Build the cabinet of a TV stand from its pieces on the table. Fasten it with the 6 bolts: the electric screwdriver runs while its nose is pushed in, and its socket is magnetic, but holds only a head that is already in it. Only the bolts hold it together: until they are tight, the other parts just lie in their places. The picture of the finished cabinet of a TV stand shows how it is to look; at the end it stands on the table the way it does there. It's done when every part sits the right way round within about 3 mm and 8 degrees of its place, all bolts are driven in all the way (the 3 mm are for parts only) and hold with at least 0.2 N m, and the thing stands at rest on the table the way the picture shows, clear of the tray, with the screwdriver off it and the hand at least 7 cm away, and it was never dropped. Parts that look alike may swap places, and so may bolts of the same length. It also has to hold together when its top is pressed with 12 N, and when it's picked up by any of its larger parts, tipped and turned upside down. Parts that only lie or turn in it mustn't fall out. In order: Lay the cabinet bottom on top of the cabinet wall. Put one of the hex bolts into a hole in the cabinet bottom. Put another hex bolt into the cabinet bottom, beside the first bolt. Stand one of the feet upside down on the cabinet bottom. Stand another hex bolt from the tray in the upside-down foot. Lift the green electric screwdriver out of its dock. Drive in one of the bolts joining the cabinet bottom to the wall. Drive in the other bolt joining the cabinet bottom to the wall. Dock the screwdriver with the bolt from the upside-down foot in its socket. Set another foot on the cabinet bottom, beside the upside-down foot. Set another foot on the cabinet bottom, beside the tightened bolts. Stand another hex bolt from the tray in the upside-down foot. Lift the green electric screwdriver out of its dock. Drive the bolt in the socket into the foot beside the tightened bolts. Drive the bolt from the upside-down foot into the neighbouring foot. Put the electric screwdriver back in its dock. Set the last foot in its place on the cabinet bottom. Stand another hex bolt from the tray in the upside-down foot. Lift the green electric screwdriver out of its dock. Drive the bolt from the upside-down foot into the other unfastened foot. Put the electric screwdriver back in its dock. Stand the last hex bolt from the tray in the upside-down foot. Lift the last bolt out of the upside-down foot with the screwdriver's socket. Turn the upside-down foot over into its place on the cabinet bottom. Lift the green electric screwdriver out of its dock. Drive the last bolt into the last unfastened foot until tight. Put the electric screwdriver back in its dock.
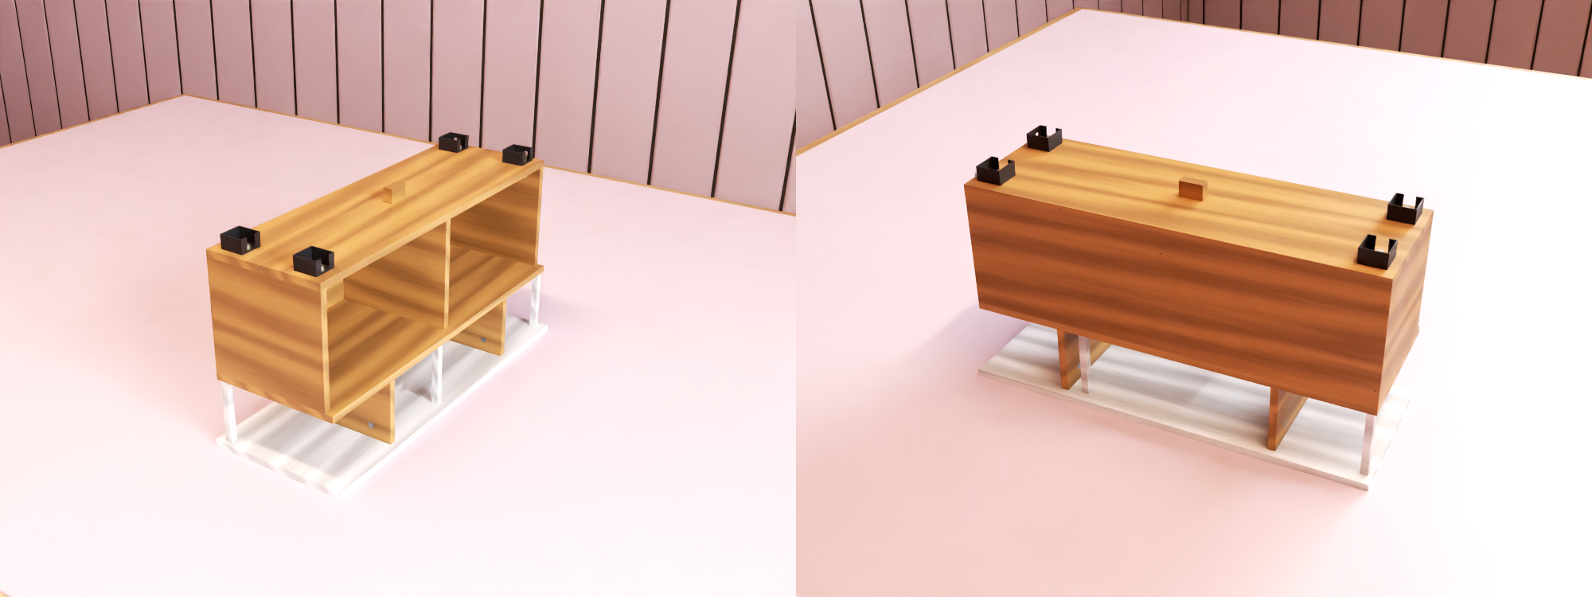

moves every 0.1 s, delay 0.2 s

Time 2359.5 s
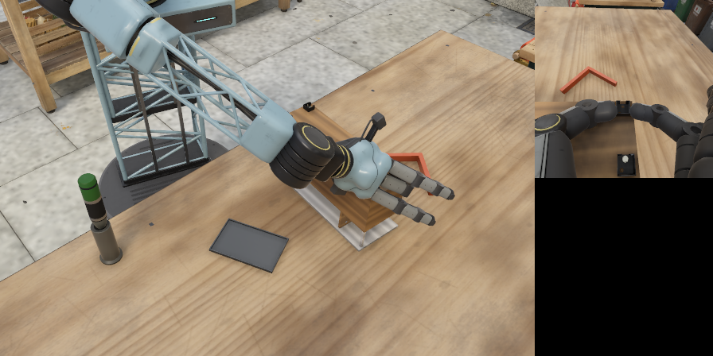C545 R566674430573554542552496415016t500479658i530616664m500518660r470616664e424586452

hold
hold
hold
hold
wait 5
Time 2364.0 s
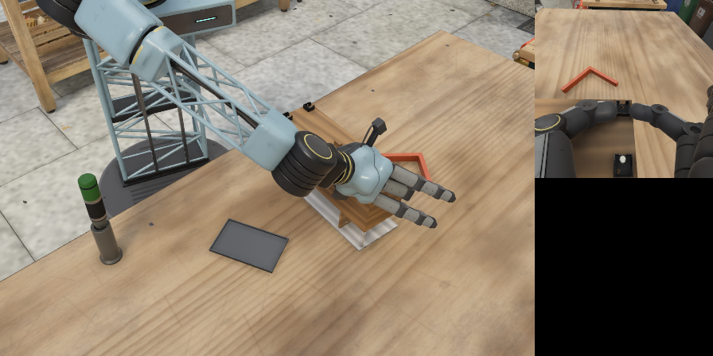C545 R566675430572552545554497416015t500479658i530616664m500518659r470616664e425589451

hold
hold
hold
hold
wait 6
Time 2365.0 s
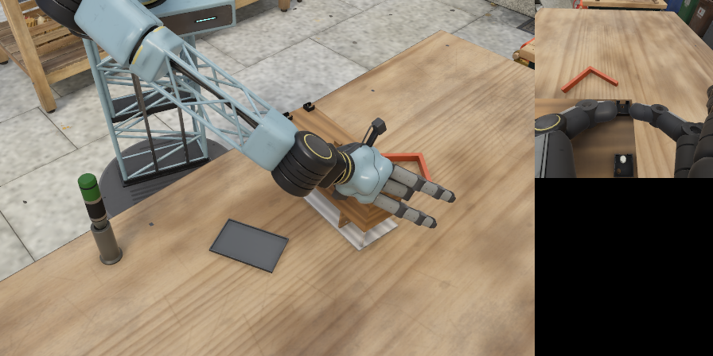C545 R566675430572552545554497416015t500479658i530616664m500518660r470616664e425589451

hold
hold
Rt500502499
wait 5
Rt500501500
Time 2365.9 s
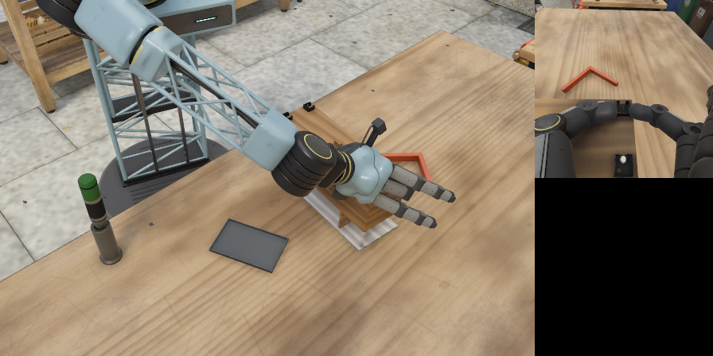C545 R566675430572552545554497416015t500479658i530616664m500518660r470616664e425589451

hold
hold
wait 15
Rt500499500m500501500
hold
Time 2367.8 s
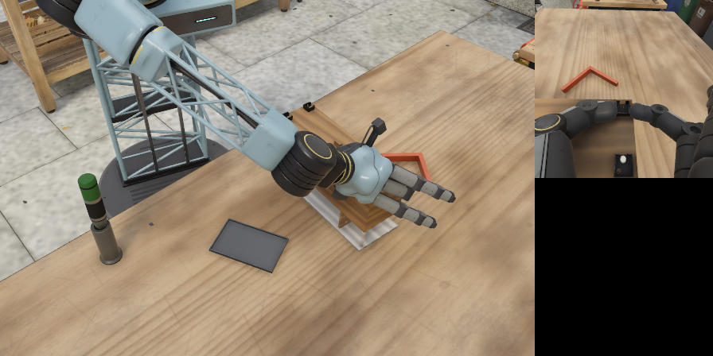C545 R566675430572552545554497416015t500479658i530616664m500518660r470616664e425589451

hold
Rt500498500m500502500
R500500500t500497500m500503500
Rt500495500m500504500
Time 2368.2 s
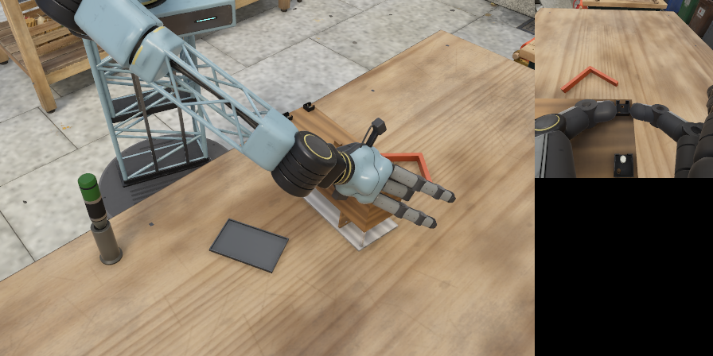C545 R566675430572552545554497416018t500478658i530616664m500519660r470616664e425589451

Rt500496500
Rt500498500i500504497r500504497
Ri500507495m500501500r500506495
R499499500i500507494m500501500r500507494
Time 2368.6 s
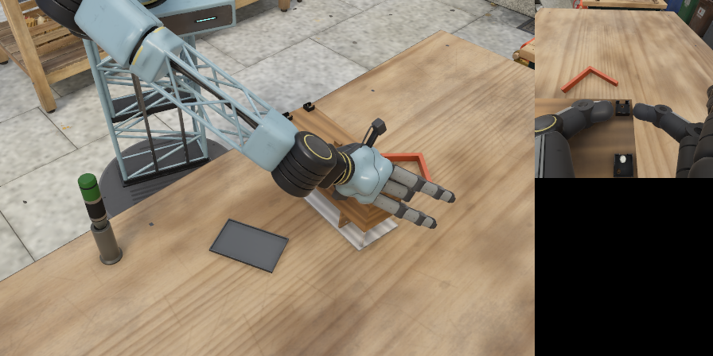C545 R566675430572552545554497416025t500474658i530616664m500522660r470616664e425589451

R499497499i500505496r500506495
R498496499i500503497
R498495498i500505496
R498496499
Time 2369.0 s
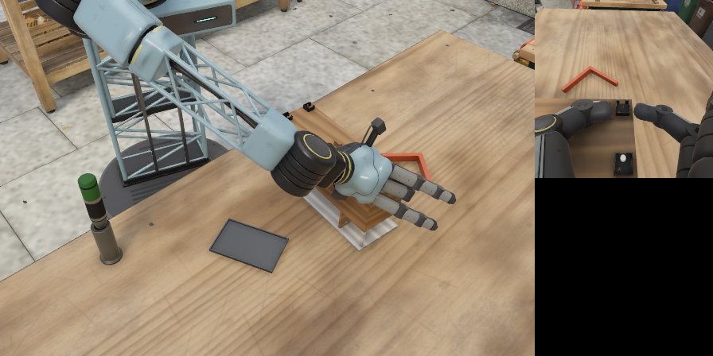C545 R566674430572552545554497416026t500474658i530621660m500523660r470624657e425589451

hold
Ri500501499
hold
hold
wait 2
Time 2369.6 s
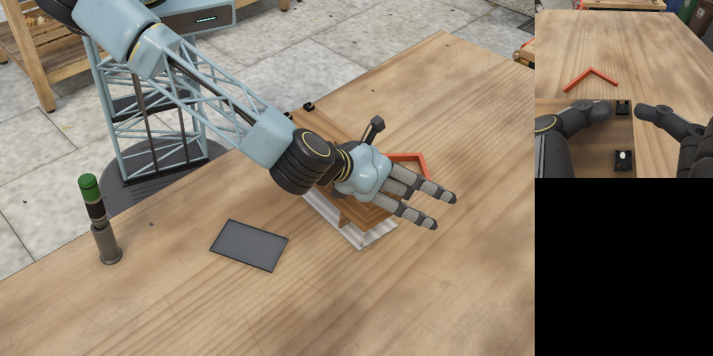C545 R565674429572552545554497416026t500474658i530625657m500523660r470624657e424588451

hold
hold
hold
hold
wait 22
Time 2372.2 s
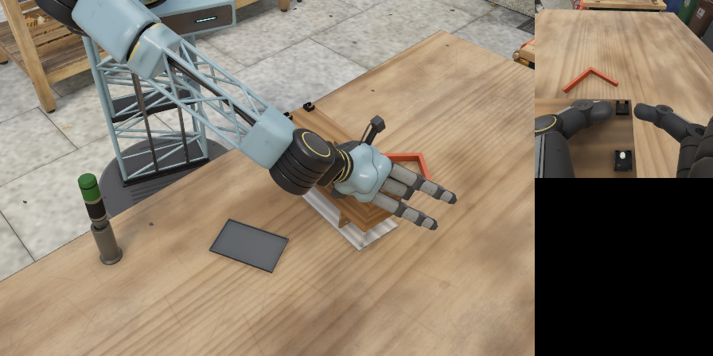C545 R565674429572552545554497416026t500474658i530625657m500523660r470624657e424588451

hold
hold
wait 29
R499497499
R495490497
